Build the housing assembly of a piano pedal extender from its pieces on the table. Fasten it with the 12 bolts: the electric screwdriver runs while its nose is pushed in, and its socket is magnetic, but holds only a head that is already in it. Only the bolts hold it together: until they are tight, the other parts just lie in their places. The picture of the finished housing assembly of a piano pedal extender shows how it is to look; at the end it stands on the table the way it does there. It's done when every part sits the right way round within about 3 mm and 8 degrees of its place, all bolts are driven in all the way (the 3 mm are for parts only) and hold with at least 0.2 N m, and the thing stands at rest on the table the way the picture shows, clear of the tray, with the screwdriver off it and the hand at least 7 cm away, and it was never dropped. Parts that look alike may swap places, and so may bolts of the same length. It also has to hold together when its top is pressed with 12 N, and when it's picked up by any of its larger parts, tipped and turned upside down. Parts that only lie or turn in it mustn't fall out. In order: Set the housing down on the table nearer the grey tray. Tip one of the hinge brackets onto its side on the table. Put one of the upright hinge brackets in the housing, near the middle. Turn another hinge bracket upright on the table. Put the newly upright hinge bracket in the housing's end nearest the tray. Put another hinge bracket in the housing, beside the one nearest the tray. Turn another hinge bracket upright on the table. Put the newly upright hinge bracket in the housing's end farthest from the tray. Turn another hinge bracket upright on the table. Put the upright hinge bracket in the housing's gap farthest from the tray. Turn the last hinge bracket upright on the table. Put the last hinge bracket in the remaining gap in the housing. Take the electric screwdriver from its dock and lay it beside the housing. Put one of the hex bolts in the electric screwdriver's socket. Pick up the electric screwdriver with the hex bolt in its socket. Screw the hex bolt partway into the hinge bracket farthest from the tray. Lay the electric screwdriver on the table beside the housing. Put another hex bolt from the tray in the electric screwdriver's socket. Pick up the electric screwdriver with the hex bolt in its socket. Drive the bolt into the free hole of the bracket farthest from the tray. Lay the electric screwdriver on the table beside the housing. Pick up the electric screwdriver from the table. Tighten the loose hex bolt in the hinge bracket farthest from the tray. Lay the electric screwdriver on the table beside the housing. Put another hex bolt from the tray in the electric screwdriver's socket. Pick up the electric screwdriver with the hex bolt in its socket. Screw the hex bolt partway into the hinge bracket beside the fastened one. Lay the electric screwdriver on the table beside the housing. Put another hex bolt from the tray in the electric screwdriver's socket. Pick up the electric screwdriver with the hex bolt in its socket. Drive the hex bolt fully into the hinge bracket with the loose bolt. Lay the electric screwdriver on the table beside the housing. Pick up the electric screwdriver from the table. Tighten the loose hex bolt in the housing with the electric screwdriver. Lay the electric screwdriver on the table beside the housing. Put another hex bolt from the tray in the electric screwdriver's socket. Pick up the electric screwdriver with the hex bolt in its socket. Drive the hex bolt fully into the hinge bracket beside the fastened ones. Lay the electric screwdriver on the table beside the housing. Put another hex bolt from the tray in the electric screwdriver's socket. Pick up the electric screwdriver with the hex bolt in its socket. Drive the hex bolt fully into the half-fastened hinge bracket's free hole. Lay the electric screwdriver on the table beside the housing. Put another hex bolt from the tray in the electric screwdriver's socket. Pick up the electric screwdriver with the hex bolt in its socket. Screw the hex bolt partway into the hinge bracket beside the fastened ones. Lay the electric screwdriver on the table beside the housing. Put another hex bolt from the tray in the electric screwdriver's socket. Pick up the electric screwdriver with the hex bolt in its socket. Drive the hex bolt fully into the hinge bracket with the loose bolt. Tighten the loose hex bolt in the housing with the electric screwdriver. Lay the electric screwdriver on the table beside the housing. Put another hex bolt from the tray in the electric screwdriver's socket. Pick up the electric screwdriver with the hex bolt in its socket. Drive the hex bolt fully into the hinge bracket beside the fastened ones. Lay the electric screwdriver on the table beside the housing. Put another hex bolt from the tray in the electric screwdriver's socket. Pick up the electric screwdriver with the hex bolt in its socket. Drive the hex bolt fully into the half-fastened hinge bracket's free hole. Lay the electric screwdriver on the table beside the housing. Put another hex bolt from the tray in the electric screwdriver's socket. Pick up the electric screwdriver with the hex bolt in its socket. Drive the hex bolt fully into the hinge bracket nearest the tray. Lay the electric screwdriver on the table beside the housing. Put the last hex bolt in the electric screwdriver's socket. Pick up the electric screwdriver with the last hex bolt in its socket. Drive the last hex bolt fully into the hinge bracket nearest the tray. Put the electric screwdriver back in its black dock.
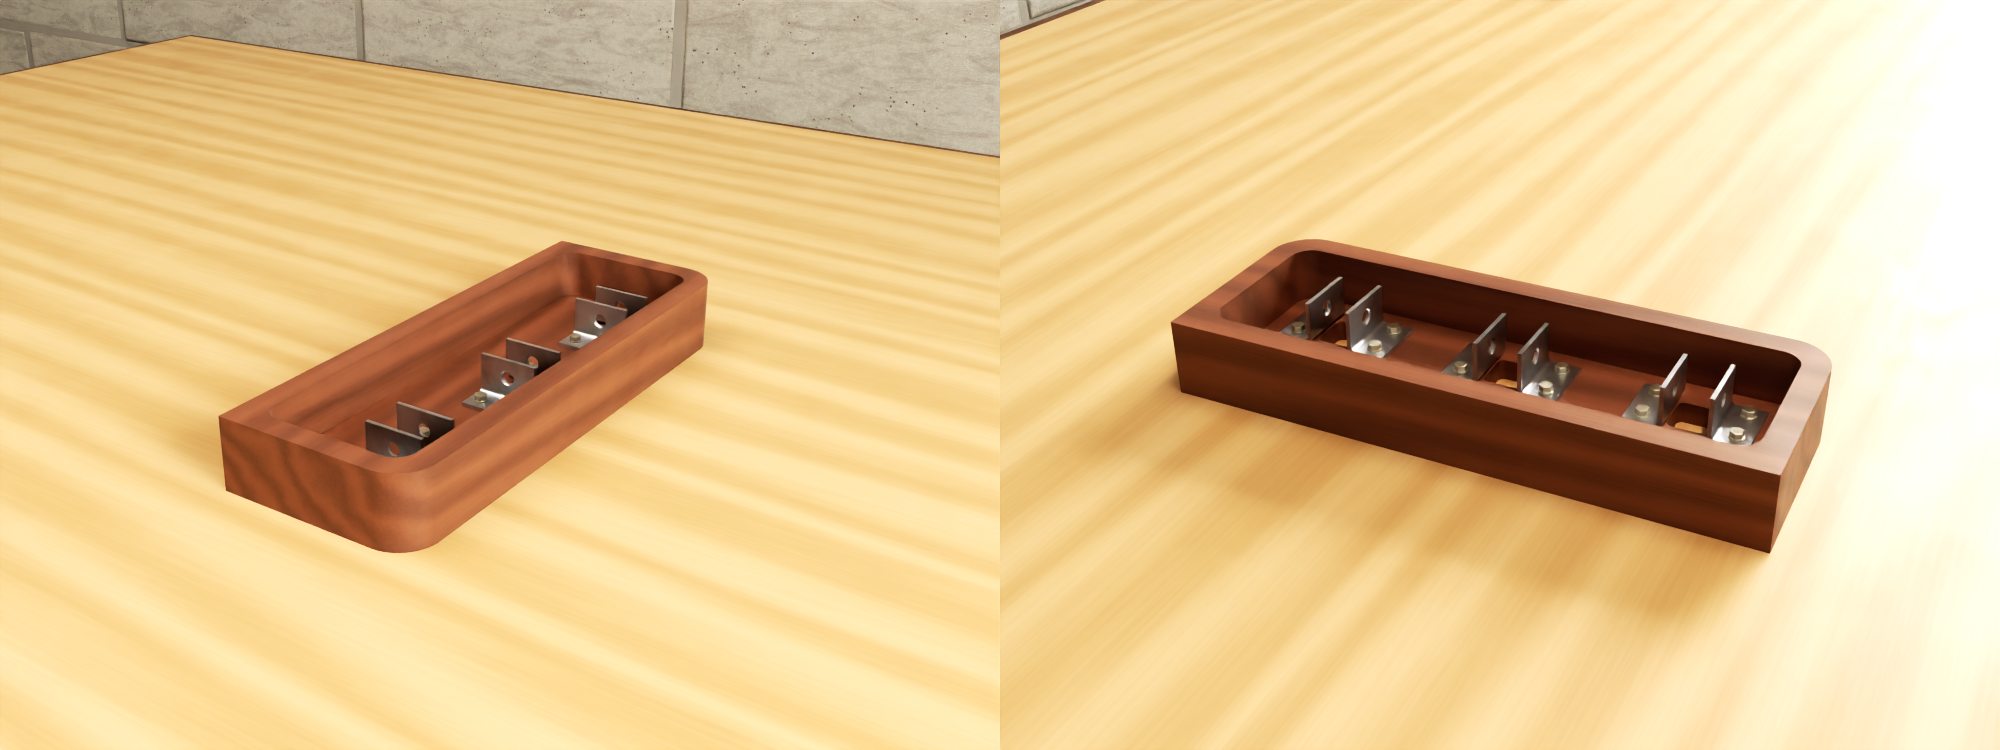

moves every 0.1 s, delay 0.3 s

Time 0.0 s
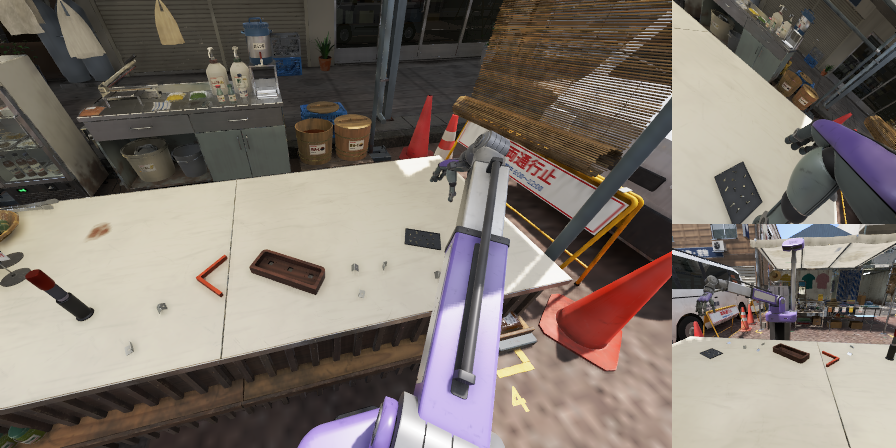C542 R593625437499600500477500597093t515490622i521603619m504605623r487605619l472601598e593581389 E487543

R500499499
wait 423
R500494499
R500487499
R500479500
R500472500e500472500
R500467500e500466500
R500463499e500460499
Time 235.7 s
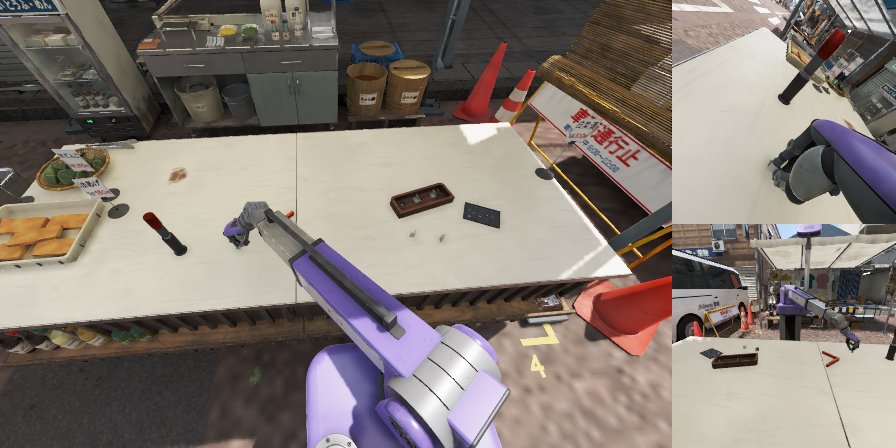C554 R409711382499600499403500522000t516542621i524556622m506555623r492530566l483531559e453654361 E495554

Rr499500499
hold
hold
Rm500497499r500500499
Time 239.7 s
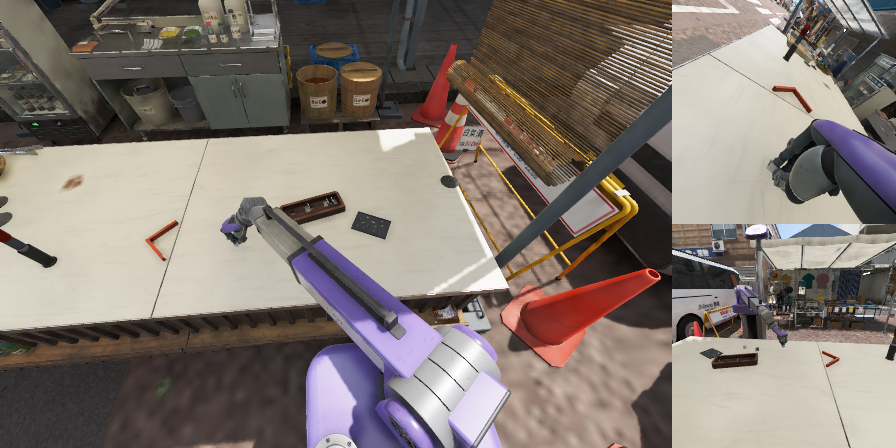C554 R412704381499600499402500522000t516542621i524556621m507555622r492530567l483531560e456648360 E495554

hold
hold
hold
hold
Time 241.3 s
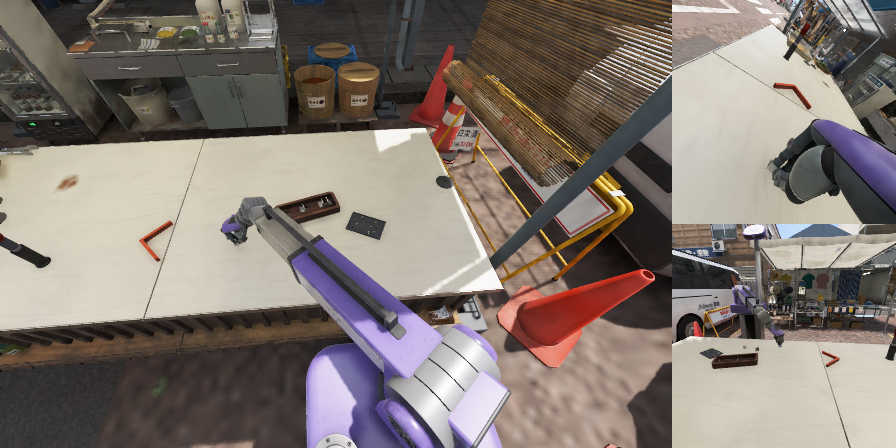C554 R411708378500600499402500521000t516542621i524556621m507555622r492530567l483531560e455652357 E495554

R531489540499484501500
R533492544499481502500
R535496545499480502500
R538498545499480502500
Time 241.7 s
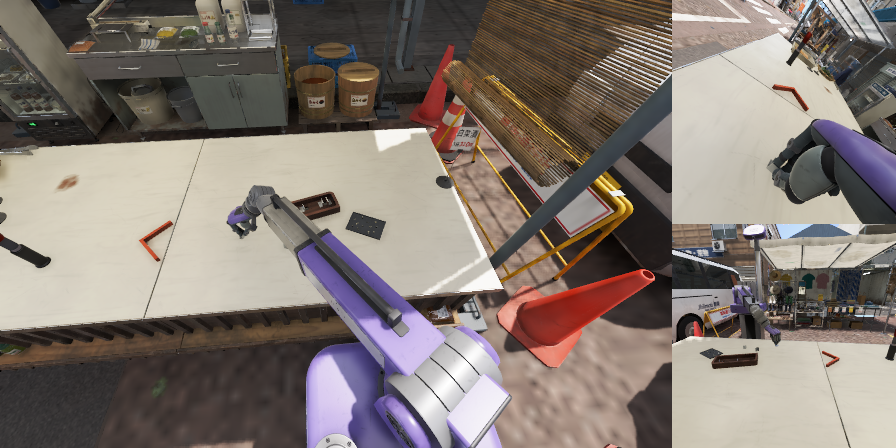C554 R417703386499600499401499511000t516542621i524556621m507555622r492530567l483531560e461648367 E495554

R538501543499480501500
R537504542499481501500
R533508537499484501500
R528511531499488500500
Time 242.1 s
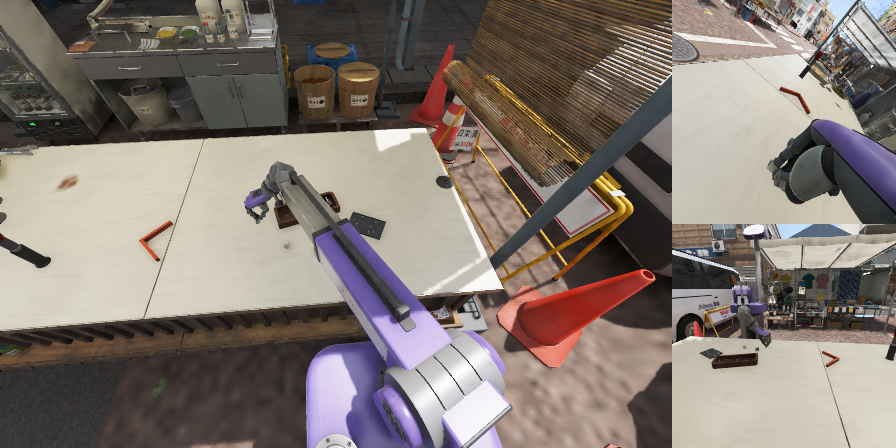C554 R430701403496600497401496486000t516542621i524556621m507555622r492530567l483531560e471648389 E495554

R520514522499492500500
R512515513500495500500
R507511505500498500500
hold
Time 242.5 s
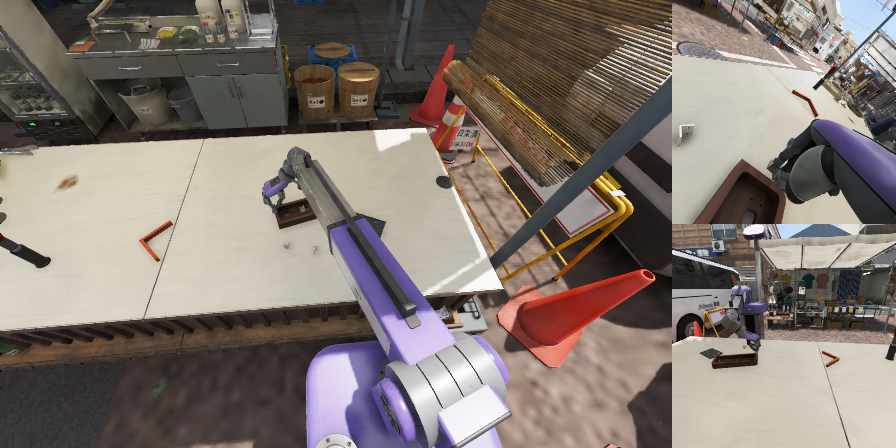C554 R442704417495600495407493465000t516542621i524556621m507555622r492530567l483531560e479651409 E495554

hold
hold
hold
hold
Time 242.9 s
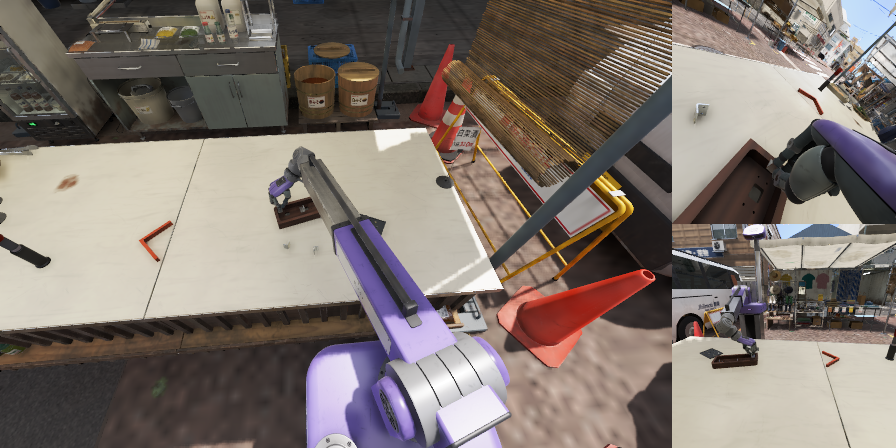C554 R445709421495600495408493461000t516542621i524556621m507555622r492530567l483531560e481655414 E495554

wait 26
R502502500501499501500
R505508501502498502500
R507513501503497502500
R505514500
R502513499
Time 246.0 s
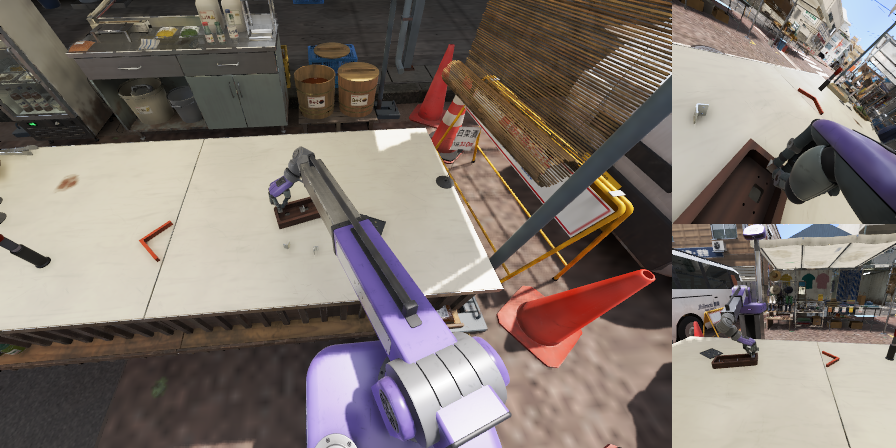C554 R445709421495600495408493461000t516542621i524556621m507555622r492530567l483531560e481656414 E495554

R501510499
R501507499
R501504499
R501502500
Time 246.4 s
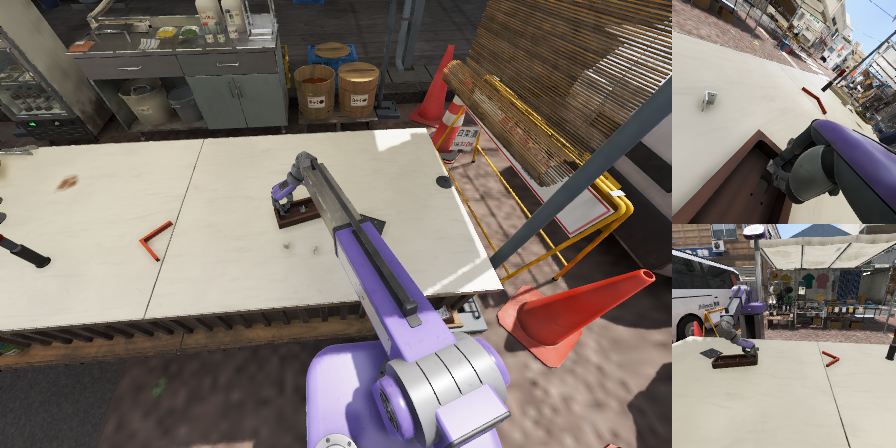C554 R447714421493600497409493458000t516542621i524556621m507555622r492530567l483531560e482660414 E495554

hold
hold
R501499499
hold
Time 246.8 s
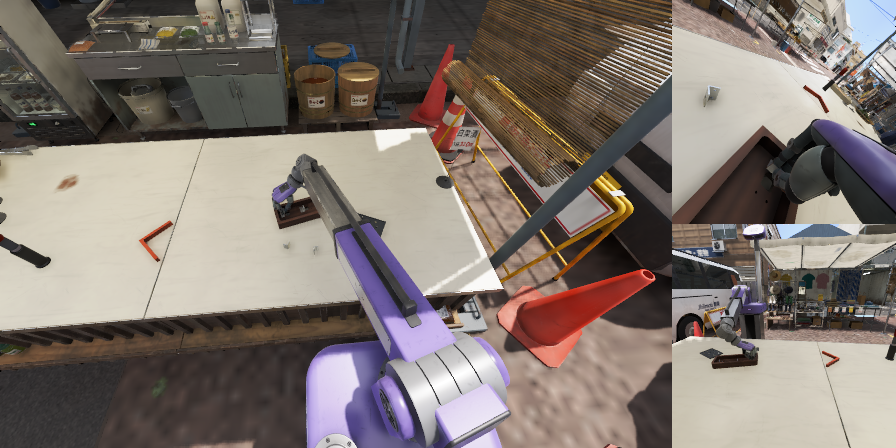C554 R447717421493600497409493458000t516542621i524556621m507555622r492530567l483531560e483663414 E495554

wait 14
Rt500504499m499498499
hold
R500499498501501501500
R500500498
hold
R501500499
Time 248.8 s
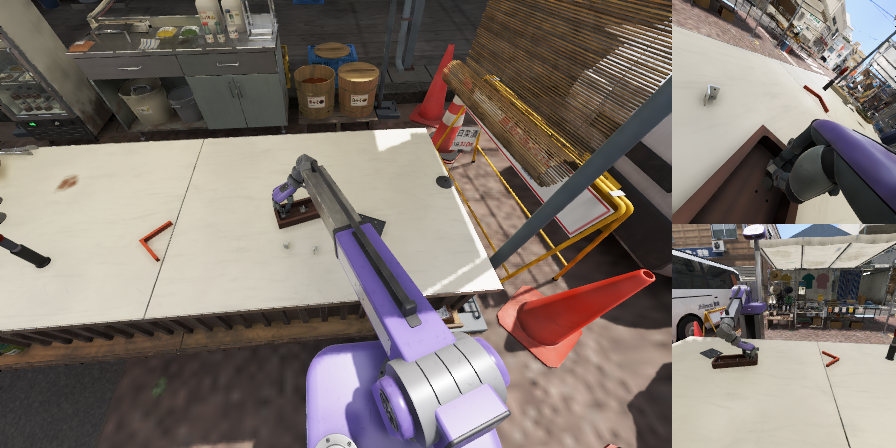C554 R447717421493600497409493458000t516542621i524556621m506555623r492530567l483531560e483663414 E495554

Rt500503499i500498499m500498499r500500499
Rt500501500i500499500m500499500r500500499l500500501
Rt500499500i500501500m500501500r499500500l500500499
Rr499500500l501500500
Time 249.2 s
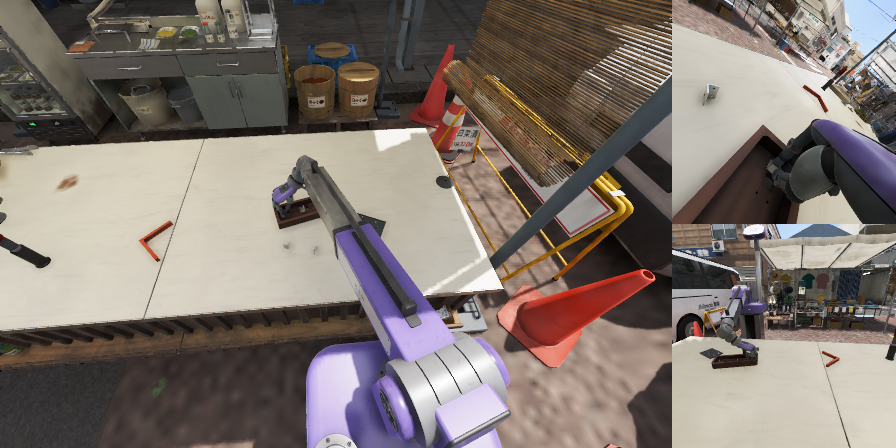C554 R447718421492600498409492459000t516542621i524556621m506555623r492530567l483531560e483663413 E495554

Rt500499500i500501500m500501500r500500499l501500500
Rt500499500i500502500m500502500r501500500l500500501
hold
Rt500498500r500500501l500500502
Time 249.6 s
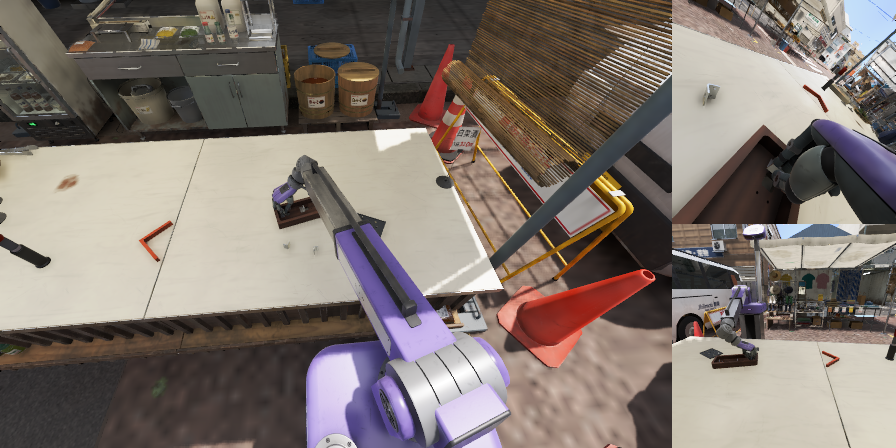C554 R447718421492600498409492459001t516541622i524557622m506556623r492529567l483531559e483663413 E495554

Rt500496500i500503501m500502500r499500504l500500502
Ri500503501r499501507l500499506
Rm500502500r499501507l500500506
Rt500498500r500501503l500501504
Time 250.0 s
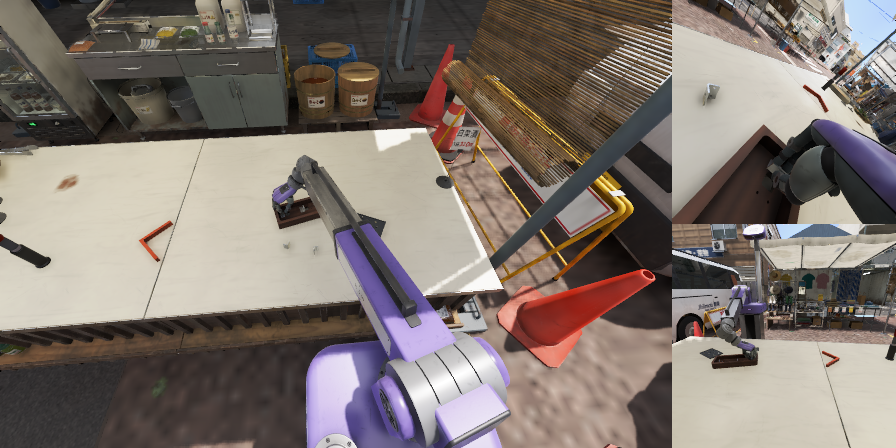C554 R447718421493600498409492459004t515539622i524559622m506558623r492530568l483531560e483663413 E495554

Ri500499500r500501503l500501503
Rl500501502
Ri500498499l500501502
Ri500499500l500501503
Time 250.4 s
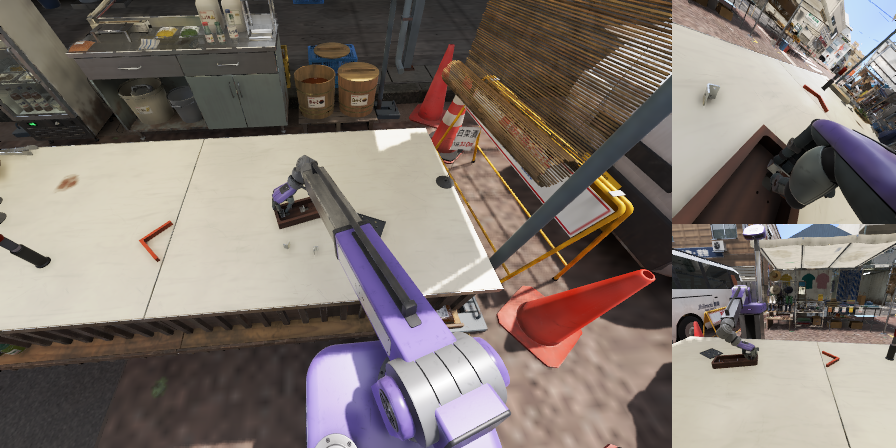C554 R447718421493600498409492459010t515536622i524562623m506559623r492531575l482531566e483663413 E495554

Rt500498500i500501500m501503500
Rm501503501
Rm501504501
hold
R501499499
Rm500504501
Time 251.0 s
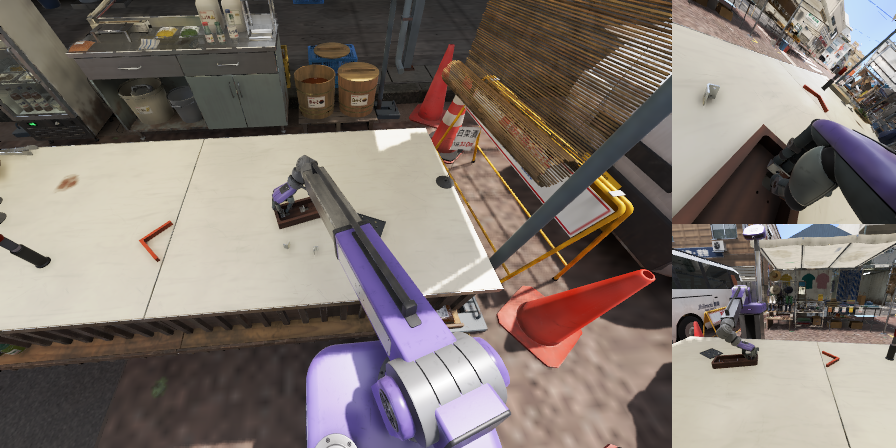C554 R447718421492600498409492459012t515534622i524561623m507560622r492531578l482532569e483663413 E495554

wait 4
Rm500504502
Rt500499500i500501500m500506501
hold
Rm500507501
hold
Rm500507502
hold
hold
Rm500507502
Rm500507503
hold
hold
R500498499
R500496499
R500493499
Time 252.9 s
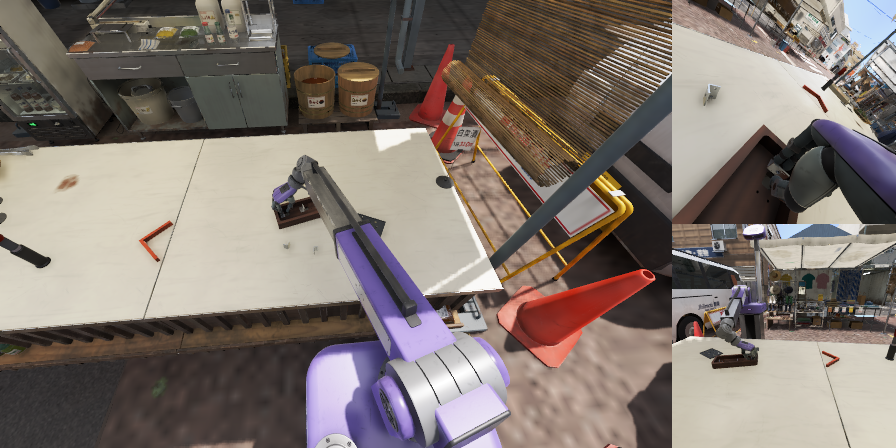C554 R447717421492600498409492459015t515533621i524562623m506563623r492531578l482532569e483663413 E495554

R500489500m500501501r500500501l500500501
R500483502t500500501m500499500
R499479507m500497499
R499479514m500496498
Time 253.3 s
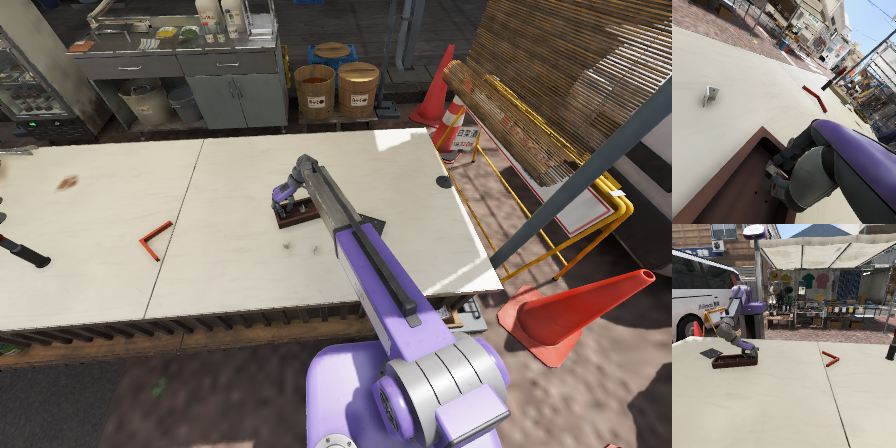C554 R447716421492600498409492459016t515533621i524562623m506566624r492531577l482532570e483662413 E495554

R499483519
R500489516
hold
R501498501500500500500
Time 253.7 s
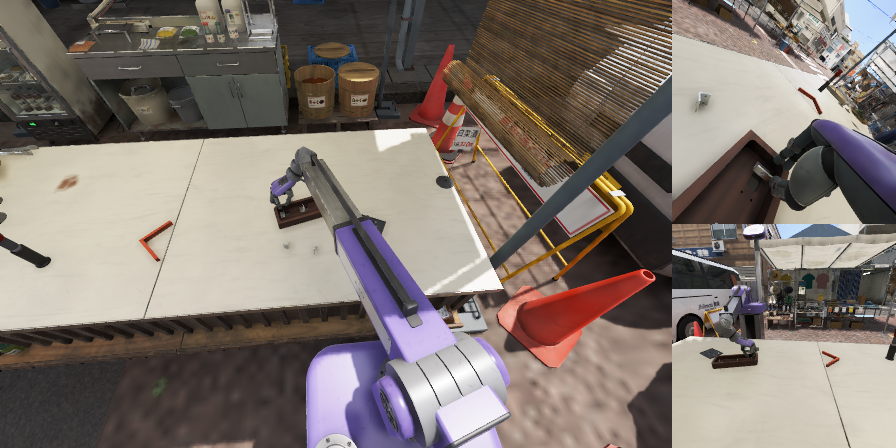C554 R446709425493600498409493459015t515533622i524562623m506563623r492531578l482532570e482657416 E495554

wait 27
Ri500502500
Rt500492501i500511501m500494497
Rt500477502i497526500m499486490
Rt500467501i494534497m499479475
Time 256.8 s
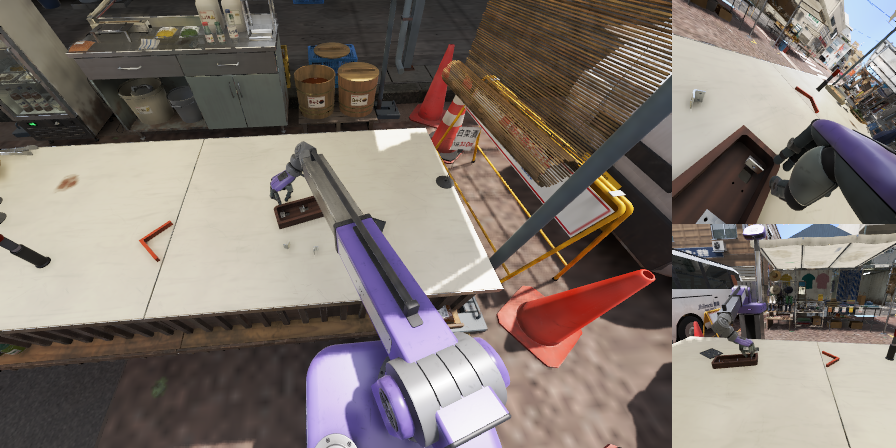C554 R446708428493600498409493459015t515533622i524562623m506562623r492531578l482532570e482655420 E495554

Rt500468499i494531495m500482473
Rt500478498i494518495m501488475
Rt500487498
Rm501497493
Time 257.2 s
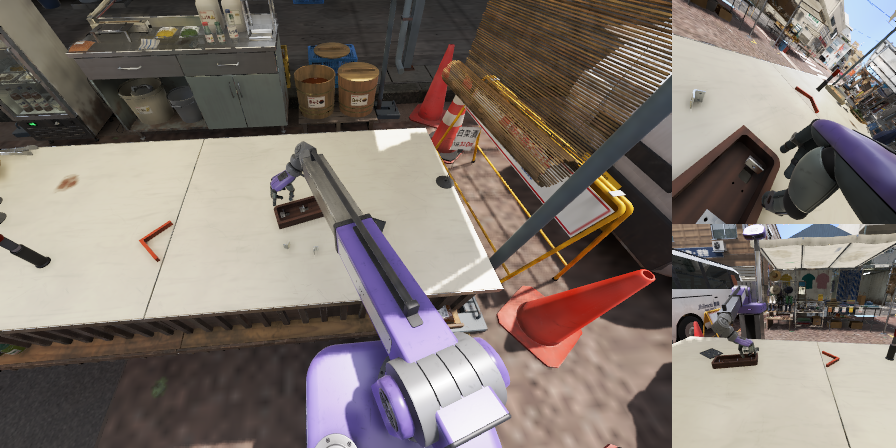C554 R446708428493600498409493459045t515508625i520591622m505545607r492531578l482532570e482655420 E495554

hold
hold
hold
hold
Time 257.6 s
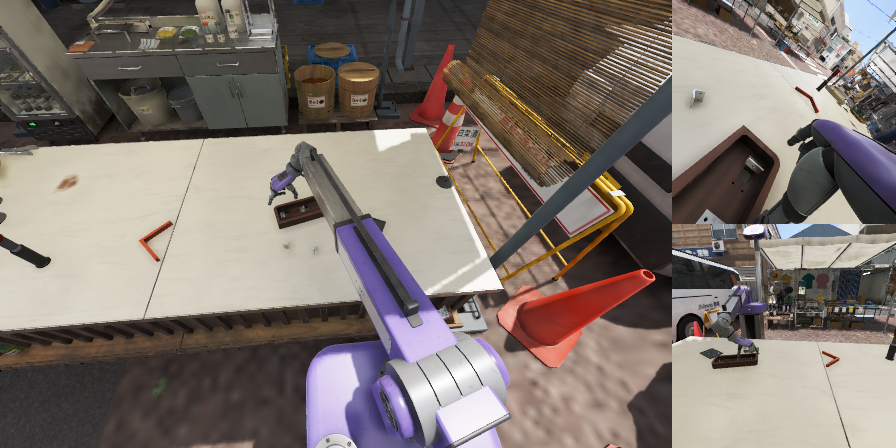C554 R446708428493600498409493459065t515490622i515603618m506536587r492531578l482532570e482655420 E495554

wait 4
R501497496499501499500t500503500i500498501
R501491489496504498500t500506500i500495502
R502488478492509496500t500509500i500492503
R505489466486515494500t500511500i500491503
R509494458480520493500t500510500i500490502
R513498455475524493500t500511500i499490502
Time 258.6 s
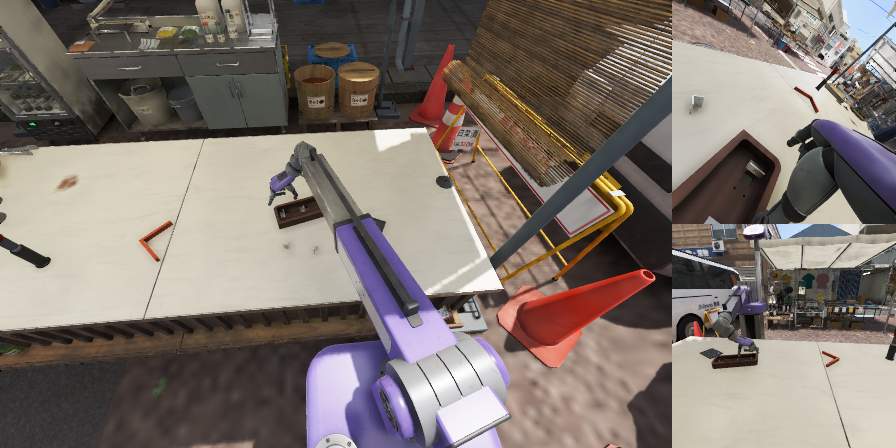C554 R446706425494600495408493462059t515494622i515600620m507536587r492531578l482532570e482654419 E495554

R516502455472526495500t500510500i499490502
R517507455471526497500t500509500i500492501
R517512458473525499500t500506500i500491501
R516516461476522501500t500505500i500490500
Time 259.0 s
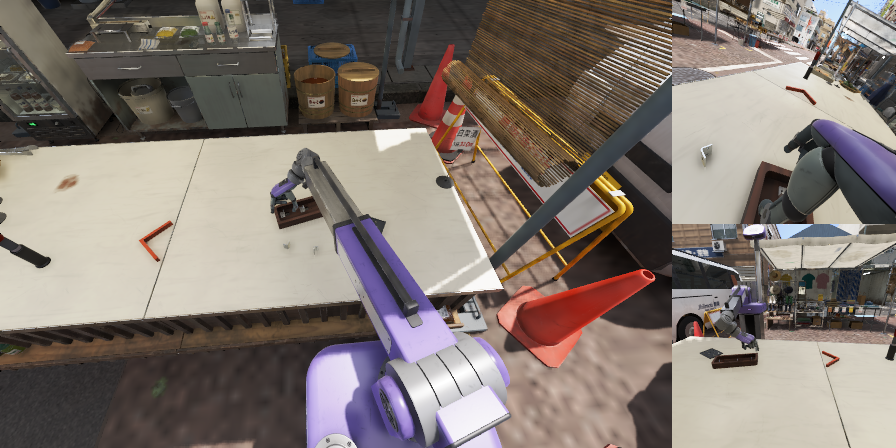C554 R450704409499595470401495489041t515506622i515588622m507536587r492531578l482532570e485653409 E495554

R515518466481518502500t500505500i500491500
R512519475487512502500t500505500i500494500
R508516485492507501500t500507500i500494500
R505509493t500507500i500492500
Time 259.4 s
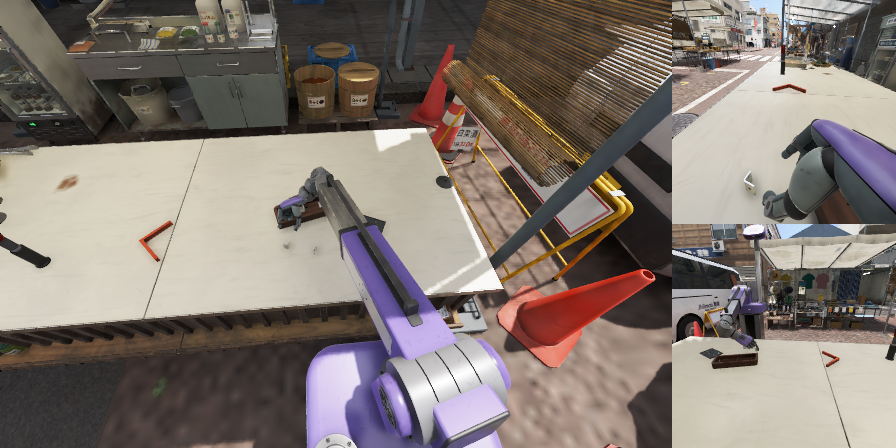C554 R455709393485580442402498522026t515515622i515576623m507536587r492531578l482532570e496662397 E495554

Rt500507499i500491499
Rt500508499i501493499
Rt500509500
Rt500504499i500496500m500500499r500500499
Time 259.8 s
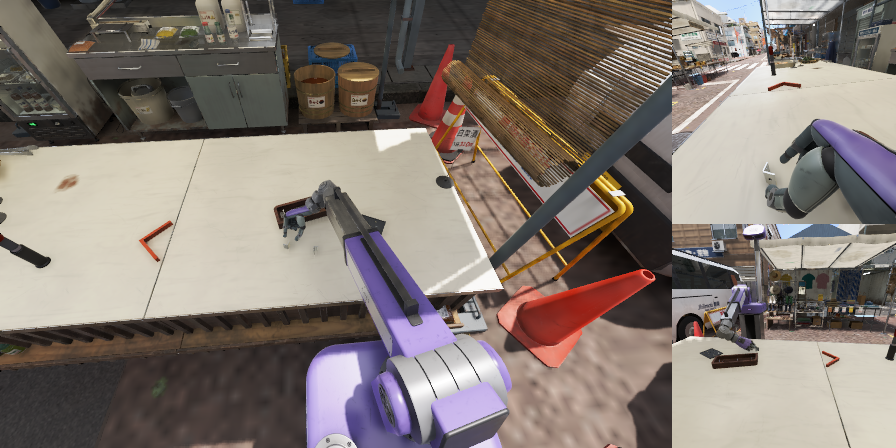C554 R457714387479574436405500531015t515522623i515568623m507536587r492531578l482532570e502671390 E495554

Rt502515495i503484496m500499497r500499496l501500497
Rt503526487i505471489m500498496l501499496
Rt504529486i506470486m500498496r500499496l502499496
Rt499494504i498512503m500501502r500501502l500501502
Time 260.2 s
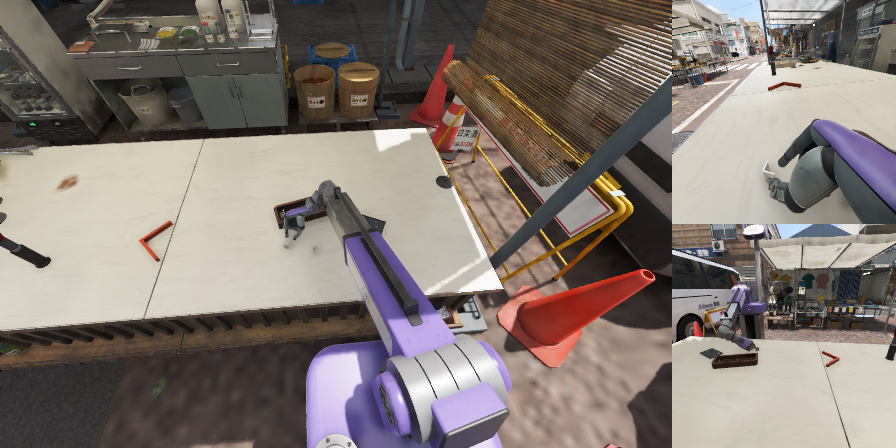C554 R458714387479574436405500531003t515530622i516561622m507536587r492531578l482532570e502671391 E495554

Rl499501503
Ri498512503l499500503
Rl500500502
hold
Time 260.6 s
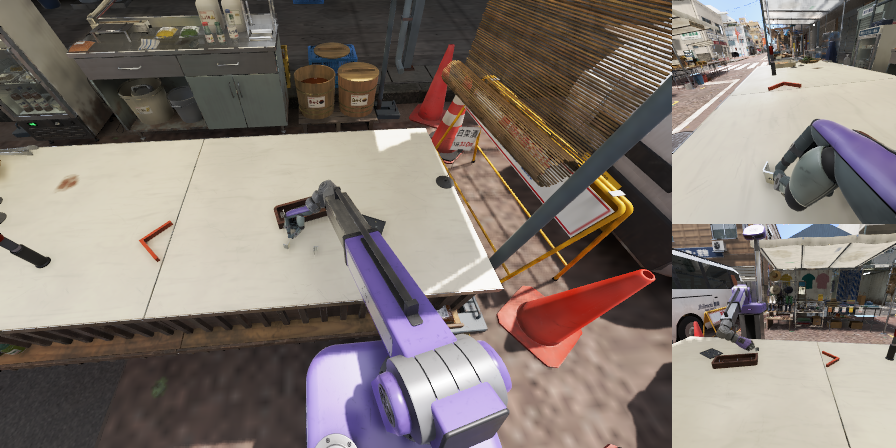C554 R458714387479574436405500531000t516539619i517553620m507535584r492531576l483532568e502671391 E495554

Rt500499500l500501501
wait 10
R500500498
R499500495
R497500492500499500500
R497500490
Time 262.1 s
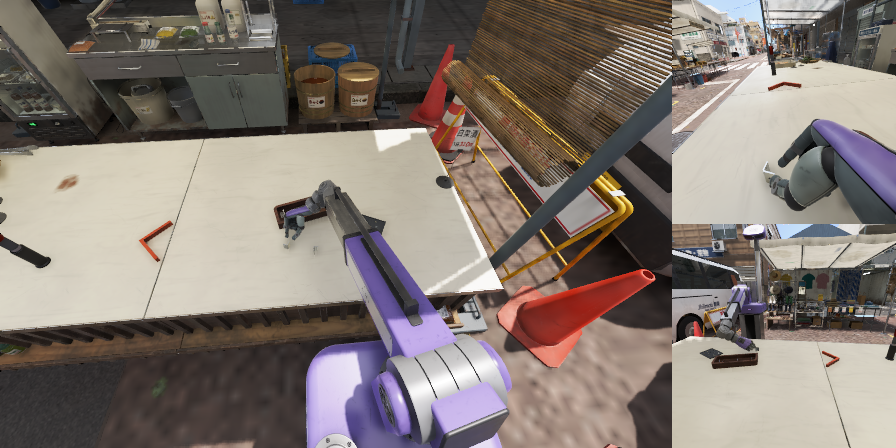C554 R458714387479574436405500530001t515533622i516562622m507536587r492532578l482532571e502671391 E495554

R497501490501499501500
R499506493
R500510497
R500511500
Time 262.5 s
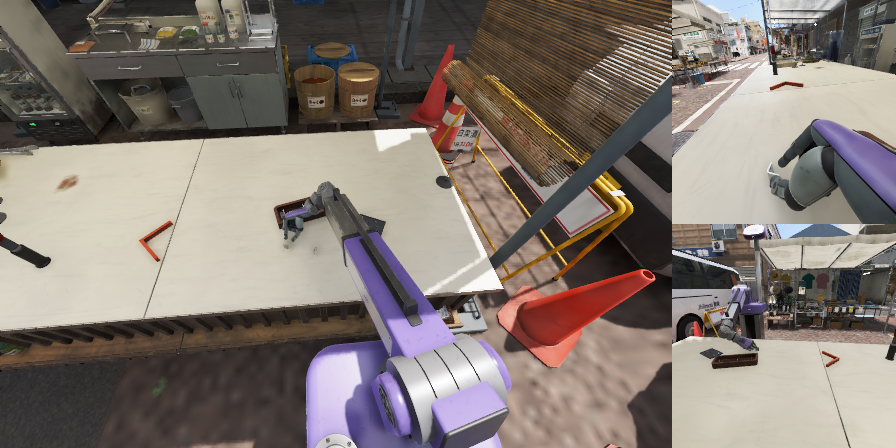C554 R456714385480574435405500530001t515533622i516562622m507536587r492532578l482532571e501671389 E495554

R500508500
R501505499
Rt500503500i501498500
R501501499t500504499i500496499
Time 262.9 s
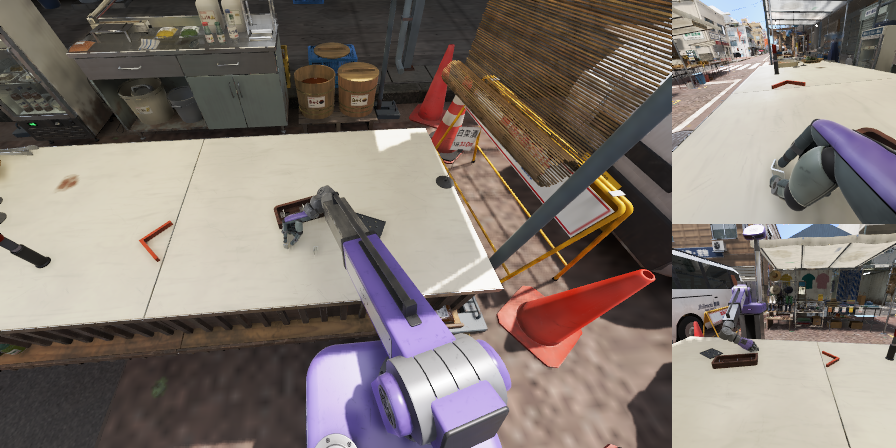C554 R456718384479574436404499529001t515533622i516562622m507536587r492532578l482532571e501674387 E495554

Rt500508497i501492498m500499497r500499497l501499497
Rt501510496i501490497m500498496r500499496l501499496
Rt501508497m500498496r500499496l502499496
Rm500498496r500499496l502499496
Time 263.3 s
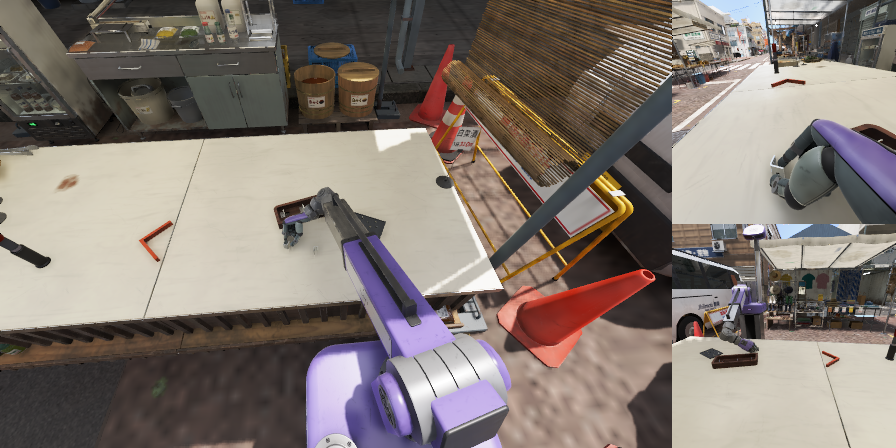C554 R456719384479574436404499529000t515535622i516560622m507536587r492532578l482532571e501676387 E495554

Rm500498496r500499496l501499496
Rm500498496r500499496l501499496
Rm500499496r500499496l501499496
Rm500499496r500499496l501500496
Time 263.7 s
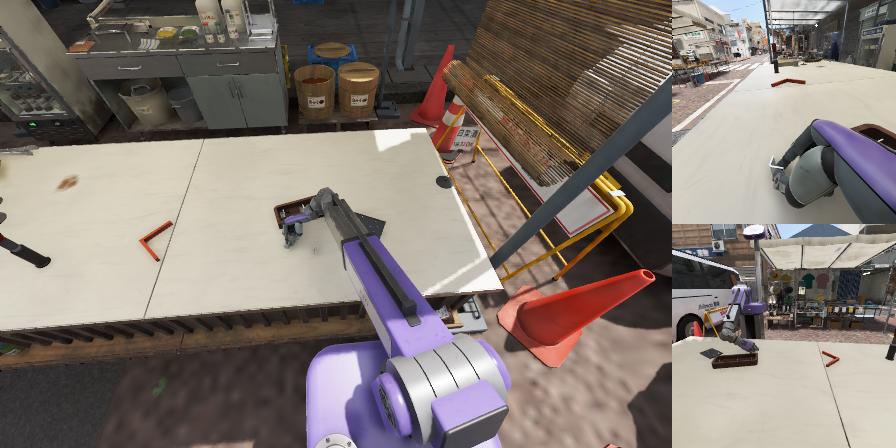C554 R456720383479574436404499529000t516540620i517554620m507535583r492531574l483531566e500676387 E495554

Rm500499496r500499496
Rm500499496r500499496
Rm500499496r500500496l500500498
Rm501499496r500500496
Rm501499496l500501499
Rr500500497
Rm500500497l500501500
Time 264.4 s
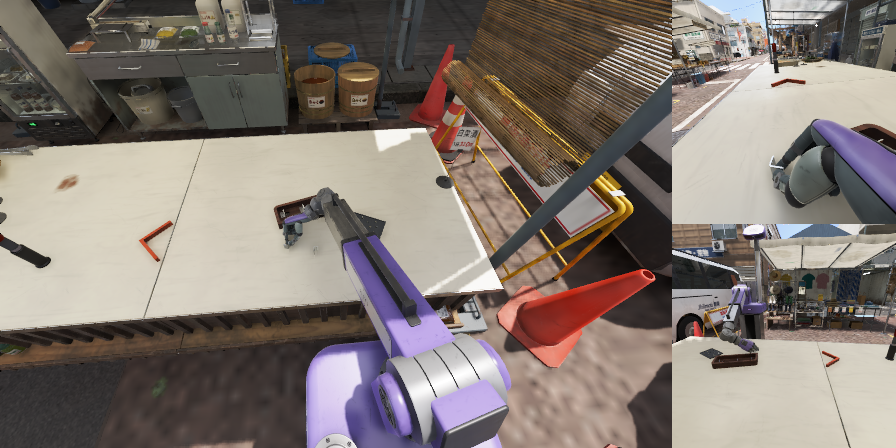C554 R456720384479574436404499529000t516541620i517554620m506532575r492529566l484530558e500676387 E495554

hold
Rm500501498
R501497500
R501496500
R501494499504497499500
R500493498510493497500
R499493497515490496500
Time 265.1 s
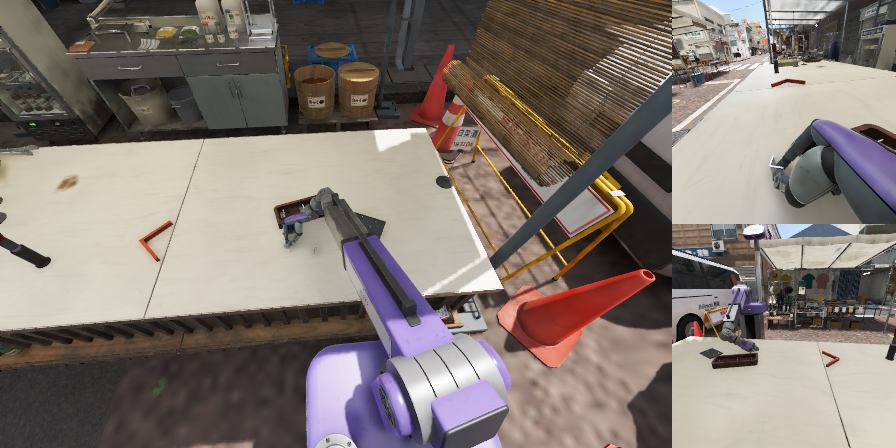C554 R456719384479574436404499529000t516541620i517554620m507532570r492529564l483531557e500676387 E495554

R499493497517489496500
R499494497517488497500
R499495496517488498500
R500496497517489499500
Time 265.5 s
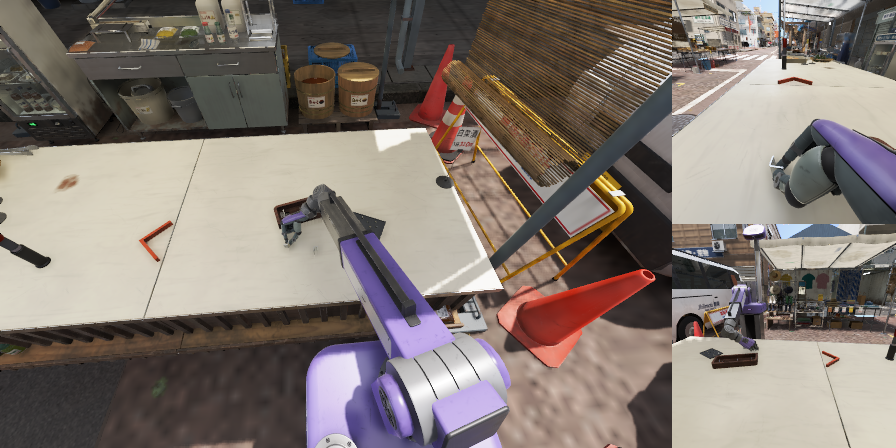C554 R456718383488583445402499521000t516541620i517554620m507533570r492529564l483531557e498671386 E495554

R500496497517489499500
R500497496517489499500
R500497496517489500500
R501497496517489501500
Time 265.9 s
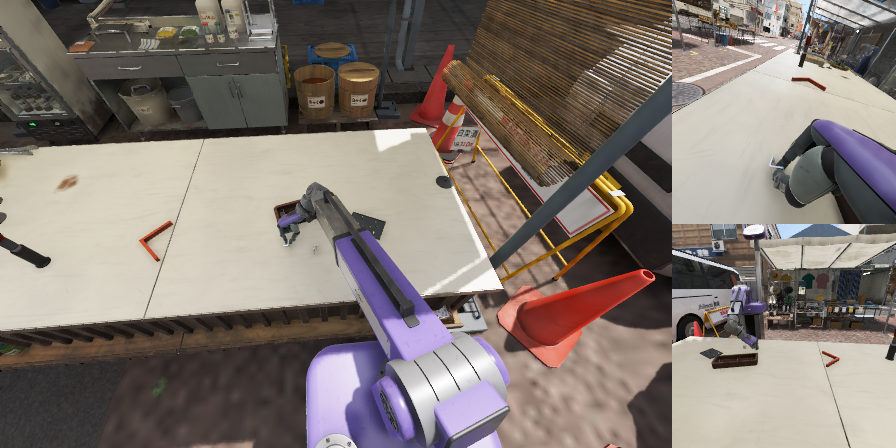C554 R456717383497593464400499506000t516541620i517554620m507533570r492529564l483531557e494664381 E495554

R501497496517489502500
R502498496517488502500
R502499496517489502500
R502500497516489503500
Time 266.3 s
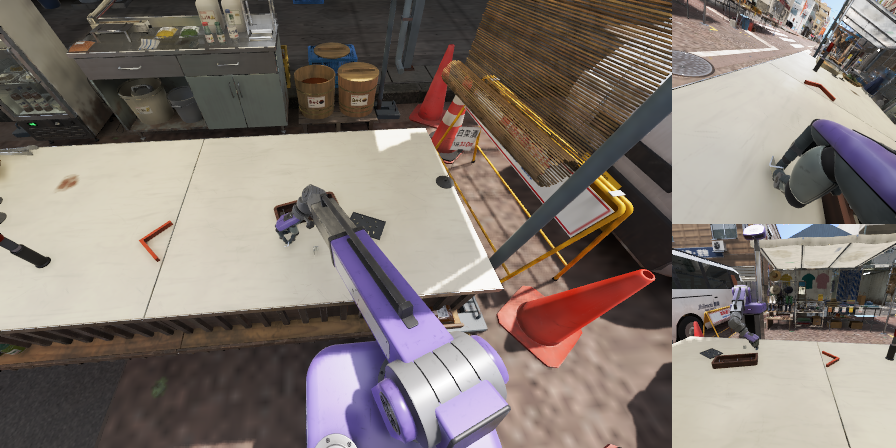C554 R455716383500599485400499491000t516541620i517554620m507533570r492529564l483531557e492660375 E495554

R502500497516489504500
R502500497516488505500
R502500496517488505500
R502501496516489506500
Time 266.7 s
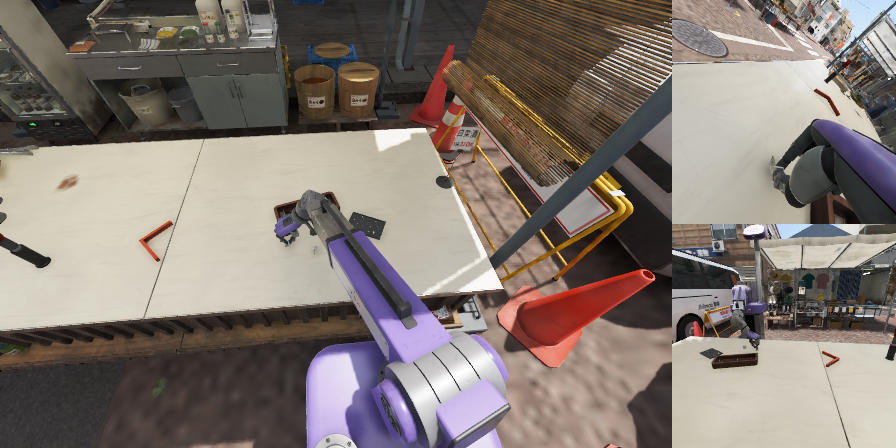C554 R456716382498600507403499476000t516541620i517554620m507533570r492529564l483531557e492659367 E495554

R503502497516489507500
R503502497515489507500
R503502497515489507500
R503503497515489508500
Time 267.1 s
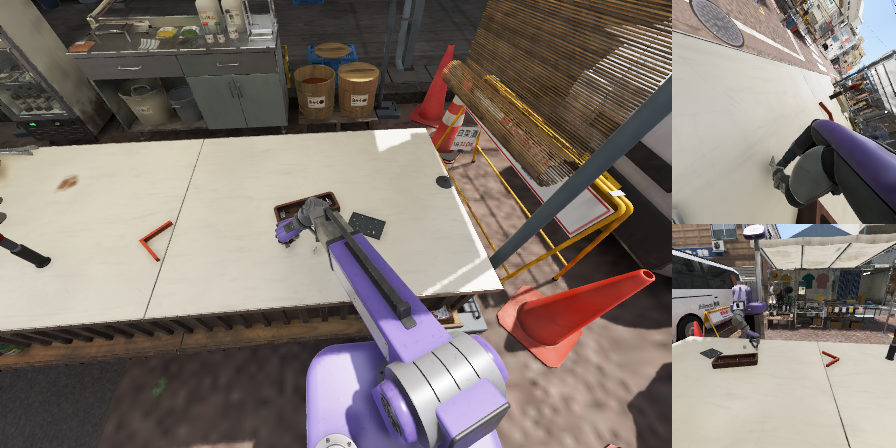C554 R456717382488595527408499461000t516541620i517554620m507533570r492529564l483531557e495659361 E495554

R504503498515489509500
R504504498515488510500
R504504498514488510500
R504505499513489510500
